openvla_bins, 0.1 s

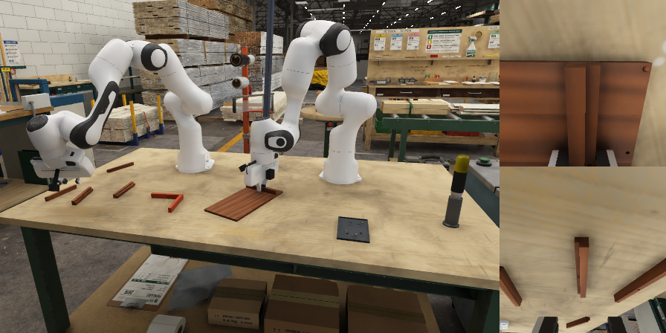R -682 54 1287, 1 70 72, -100 2 0, 40. L 50 84 1391, 2 95 31, 58 -26 77, 18. Camera 538, -2 -95 -31

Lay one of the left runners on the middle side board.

128 128 128 128 128 128 127 128 128 128 128 128 128 0
